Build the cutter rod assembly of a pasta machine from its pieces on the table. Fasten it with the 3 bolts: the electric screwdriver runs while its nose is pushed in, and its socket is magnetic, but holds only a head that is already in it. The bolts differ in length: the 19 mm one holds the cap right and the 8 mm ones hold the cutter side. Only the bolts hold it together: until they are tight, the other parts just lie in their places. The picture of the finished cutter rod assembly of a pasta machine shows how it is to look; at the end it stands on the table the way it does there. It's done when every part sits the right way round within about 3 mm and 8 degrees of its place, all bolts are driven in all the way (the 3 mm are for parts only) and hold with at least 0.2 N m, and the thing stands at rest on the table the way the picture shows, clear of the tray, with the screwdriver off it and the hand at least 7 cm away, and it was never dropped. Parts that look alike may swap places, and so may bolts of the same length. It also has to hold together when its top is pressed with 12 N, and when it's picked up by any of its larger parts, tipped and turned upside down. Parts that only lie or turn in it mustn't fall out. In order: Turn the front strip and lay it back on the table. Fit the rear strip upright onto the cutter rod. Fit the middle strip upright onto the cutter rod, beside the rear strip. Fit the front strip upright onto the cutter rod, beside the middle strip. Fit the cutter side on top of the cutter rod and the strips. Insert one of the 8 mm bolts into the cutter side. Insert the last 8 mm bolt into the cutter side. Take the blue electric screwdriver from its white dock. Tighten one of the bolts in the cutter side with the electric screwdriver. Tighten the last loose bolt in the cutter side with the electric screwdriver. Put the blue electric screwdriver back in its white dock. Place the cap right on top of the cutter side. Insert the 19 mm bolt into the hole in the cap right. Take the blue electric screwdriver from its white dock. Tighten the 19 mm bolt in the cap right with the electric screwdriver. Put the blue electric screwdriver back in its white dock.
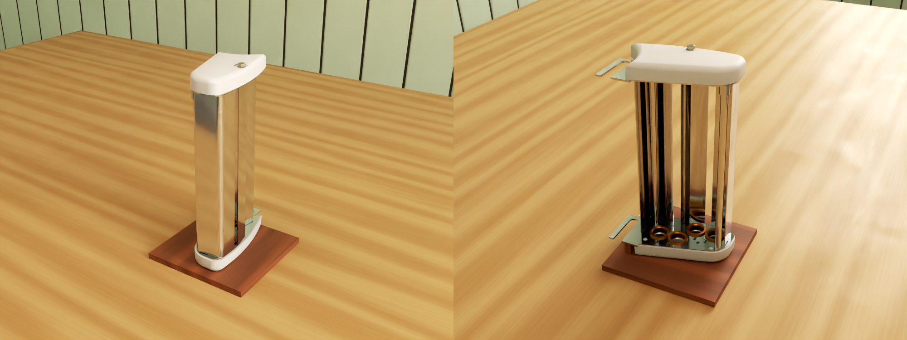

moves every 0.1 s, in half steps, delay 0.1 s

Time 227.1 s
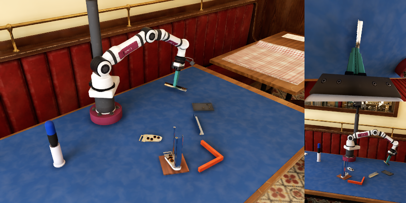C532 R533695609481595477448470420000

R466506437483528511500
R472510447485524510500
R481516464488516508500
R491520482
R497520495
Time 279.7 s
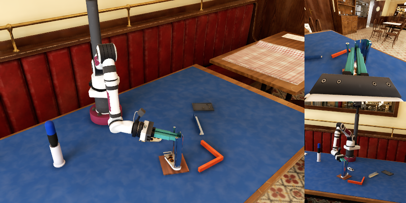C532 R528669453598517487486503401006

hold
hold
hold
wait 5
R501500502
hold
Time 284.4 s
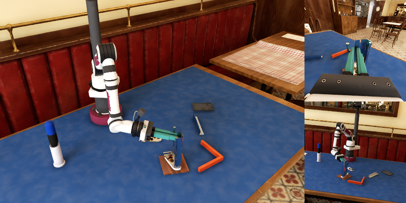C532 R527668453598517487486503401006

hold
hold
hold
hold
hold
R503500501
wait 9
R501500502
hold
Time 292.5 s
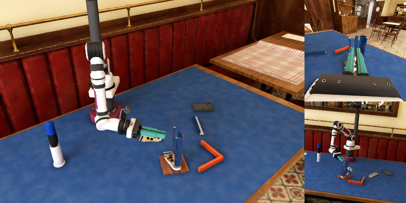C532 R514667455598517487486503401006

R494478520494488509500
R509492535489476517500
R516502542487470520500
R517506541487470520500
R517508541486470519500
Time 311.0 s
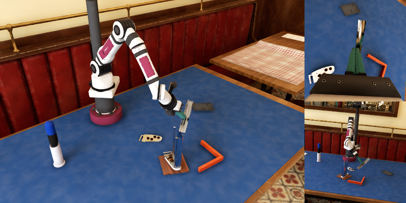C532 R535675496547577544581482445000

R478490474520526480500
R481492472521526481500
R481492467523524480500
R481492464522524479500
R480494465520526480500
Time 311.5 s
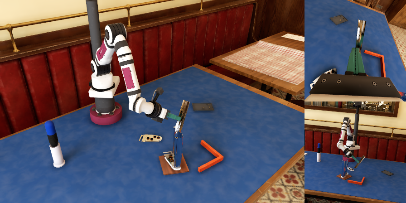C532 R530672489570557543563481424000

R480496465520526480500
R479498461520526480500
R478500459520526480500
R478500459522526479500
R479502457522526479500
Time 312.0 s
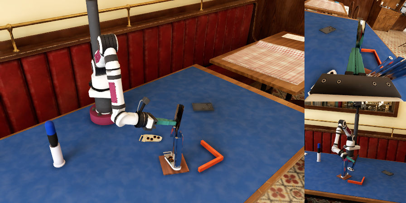C532 R525671480588535533540486409000

R480508455520524482500
R483516456517522486500
R489522462512514490500
R498524468
R501518480502502499500
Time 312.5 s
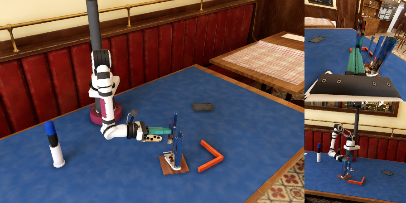C532 R520674469597516520521497402000

R502508492
R501502497
hold
hold
hold
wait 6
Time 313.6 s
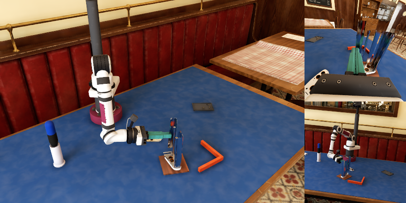C532 R521676467597516519520498402000

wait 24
R501500497
R502506492
R503512483
R504512481
R503512479
R500510478
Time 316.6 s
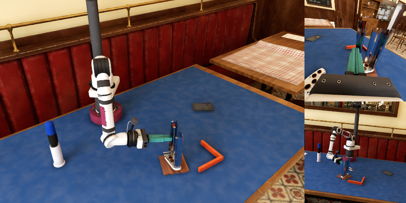C532 R521678463597516520520498402000

R497510481
R498508487
R498508494
hold
hold
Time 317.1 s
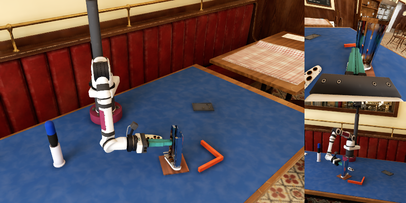C532 R521681460597516519520498402000

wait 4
R500500500
hold
R500502500
hold
hold
hold
R500502500
hold
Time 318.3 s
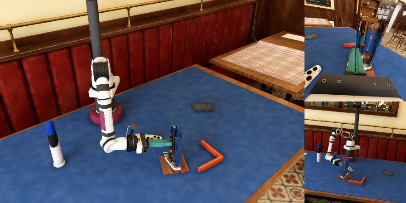C532 R521681460597516519520498402000

hold
hold
hold
hold
hold
hold
R500502500
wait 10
R501502502
R499502503
R499502506
R499502506
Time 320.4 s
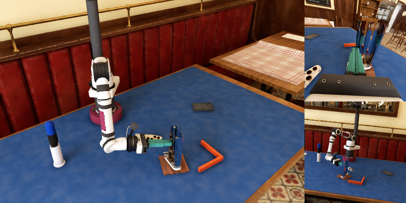C532 R521681460597515519520498402000

R499502506
R499502506
hold
R499502503
R500502500
R502502499
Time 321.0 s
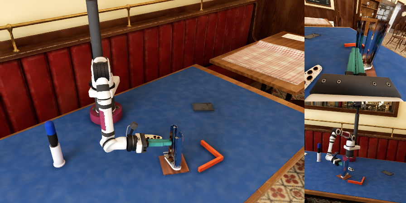C532 R521681461597515519519497402000

R502502499
R504502499
R506502501
R506502501
hold
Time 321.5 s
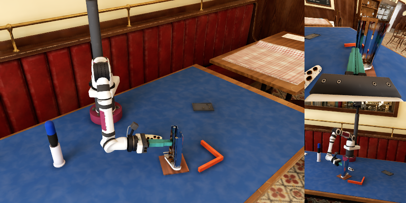C532 R521681461597516519520498402000

R503502501501500497500
R500502500501500494500
R499502498503498493500
hold
R500502500501500497500
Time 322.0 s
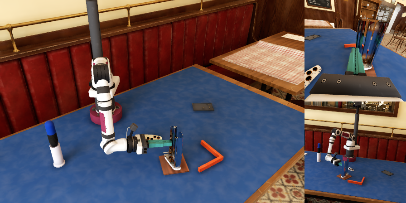C532 R521681460597513520520499402000

hold
hold
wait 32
R503502501500500500514
R503502501500500500509
hold
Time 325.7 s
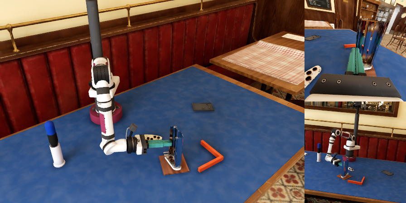C532 R521681460597512520520499402000

hold
hold
hold
hold
hold
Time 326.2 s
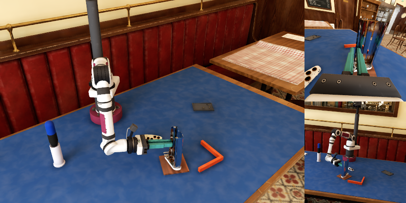C532 R521682461597512520520499402008

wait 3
R497500499
R492500498
R486498497
R483498497
R481498496
R478498495
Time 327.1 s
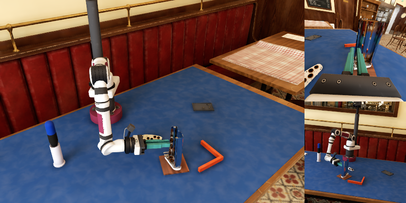C532 R518681460597512519520499402008

R478496495499500506500
R486492497497500517500
R493488500496500527500
R496488501495500532500
R494488499494500535500
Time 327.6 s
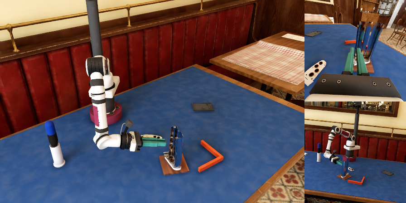C532 R514680459595525519519499402008

R494488499493500533500
R496486501495500532500
R494486499495500532500
R494486499496500534500
R494488499496500534500
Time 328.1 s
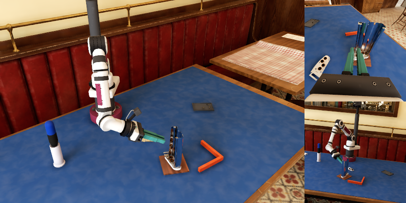C532 R512677459583553516519500402008

R494488499494500528500
R497492499497500517500
R498498501
hold
hold
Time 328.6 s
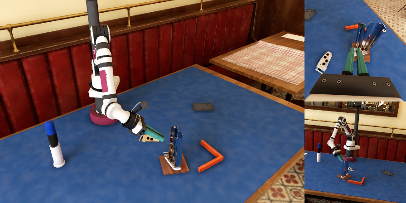C532 R511675459574566514519500402008

hold
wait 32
R499494498
R493478497
R488468500497496499518
R489474509493486500500
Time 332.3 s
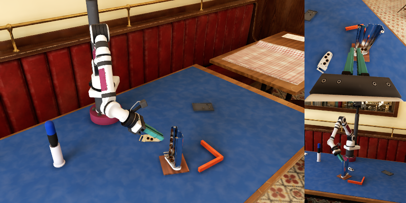C532 R510672458574566514519500402008

R494488516488474500500
R496500519486466500500
R497506521484464498500
R496510524484464498500
R496514524483464499500
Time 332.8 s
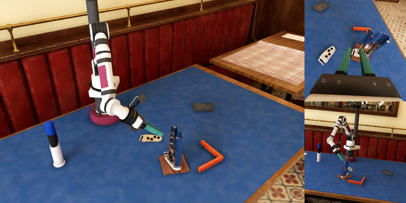C532 R508670462569568524543489410026

R494514523484464501500
R493514522484464501500
R494514523486466500500
R495514522484466498500
R494512520484464498500
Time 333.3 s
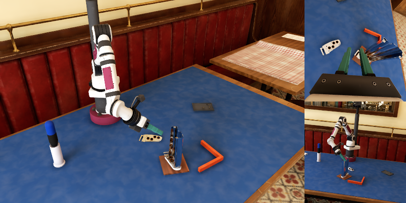C532 R507674468560572535568477430026

R492512520483464499500
R492514520484464501500
R493514519486464500500
R494512516486464500500
R494512516483466499500
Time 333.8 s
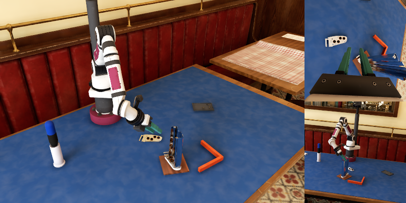C532 R505677473548577542586468460026

R492514517483466499500
R493514519483466499500
R493514519483464499500
R495514518483464499500
R495514518484466501500
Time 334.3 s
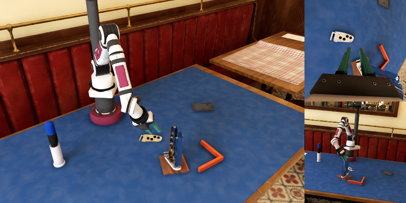C532 R504681477535584542593464493026

R493512519484466501500
R494512516484466498500
R494512516484464498500
R493512519484464498500
R493512519483464499500
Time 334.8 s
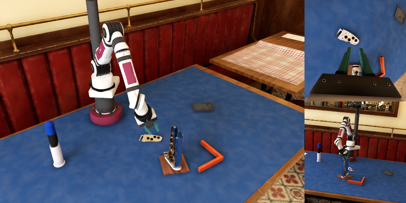C532 R503684481523589539589465527026

R494512516483466499500
R493512514484466498500
R493512514487464499500
R493510514486464500500
R492510513486464500500
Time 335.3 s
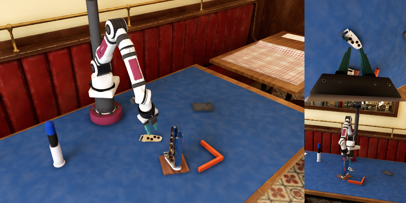C532 R501687486513594532575470559026

R492510510486464497500
R492510510486464497500
R495510511486464497500
R495508511487464499500
R494508509489464498500
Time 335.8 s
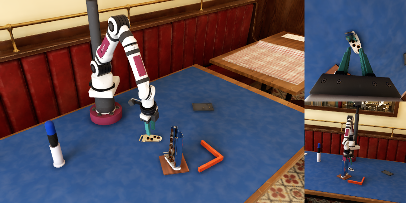C532 R500689489506597523552477583026

R493510507489464498500
R496516505489468498500
R497524502493482500500
R500528500
R500518500500500500500
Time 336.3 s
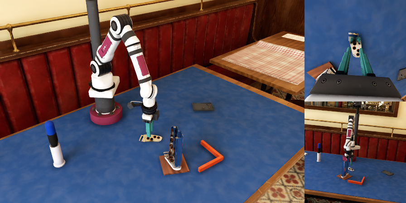C532 R499694490502599516529484594026

hold
hold
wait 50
R500506500
R500512500
R500516500500498500500
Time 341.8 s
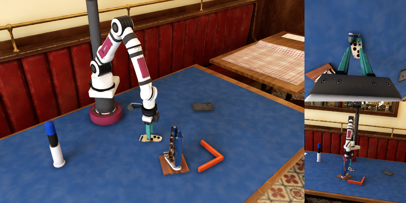C532 R499695490503599516530484594026

R499518503
R499516503
R501514502
R501512502
R499512503
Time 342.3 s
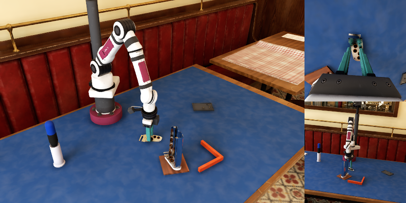C532 R499700491503599516529484594026

hold
R500502500
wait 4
R500502500
hold
R500502500
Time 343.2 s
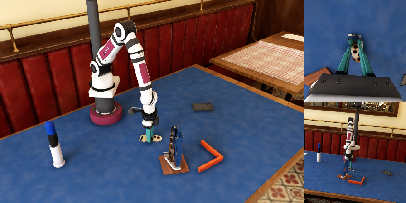C532 R499701491503599516529484594026

R500502500
R500504500
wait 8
R500504500500500500474
hold
hold
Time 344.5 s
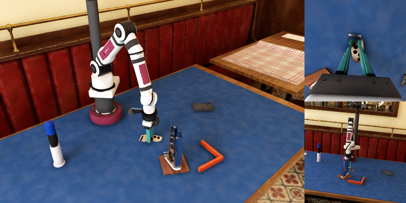C532 R499702491503599516529483594026

R500504500
hold
hold
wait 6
R500496500
R500480500
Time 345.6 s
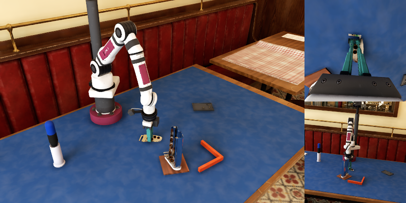C532 R499702491503599516529483594013

R500464500
R500458500
R498464501
R499480503
hold
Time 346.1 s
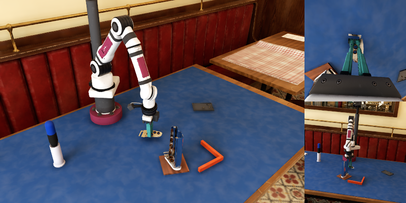C532 R499694491503599516529484594013

hold
hold
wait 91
R501492497
R502476496500502500500
R505454489497508499500
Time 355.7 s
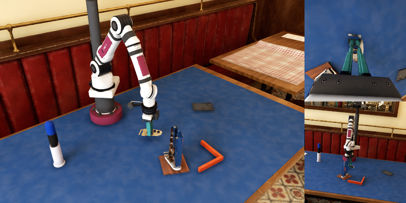C532 R499693491503599516529484594013

R507434474495518496500
R510418460494528494500
R511410452492536496500
R510408450492538498500
R506410448493538500500
